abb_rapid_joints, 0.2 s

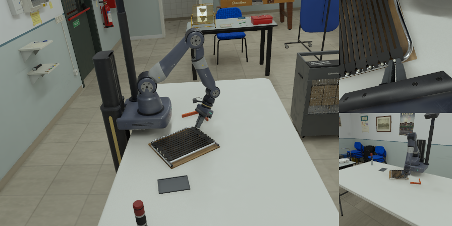R joints -8 56 103 -18 51 -11, 336 -12 36, -43 -30 -85, -57 82 0, 6. Torso joints 531. Base. Camera 399 -1564 986, -13 87 -48, 99 9 -10
MoveAbsJ [-8.3,56.4,103.2,-17.6,50.7,-11.3], vmax, fine, tool0;
g_MoveTo 6.1;
Set_torso [530.6];
Set_base [0.0,0.0,0.0];

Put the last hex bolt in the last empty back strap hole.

MoveAbsJ [-8.3,56.4,103.3,-17.6,50.7,-11.3], vmax, fine, tool0;
g_MoveTo 0.0;
Set_base [0.1,0.1,0.0];
